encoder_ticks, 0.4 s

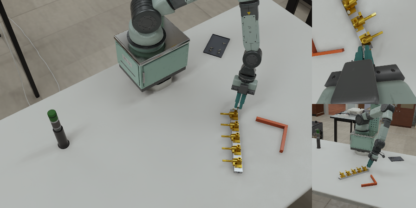R joints -61 58 -29 112 8 18 91, 391 173 62, 22 -30 -93, -81 -58 0, 8. Camera 962 -648 1276, -50 35 -79, 57 82 0
1350,2706,1718,3317,2141,2252,3079,8

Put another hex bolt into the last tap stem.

1354,2724,1725,3310,2146,2241,3081,0
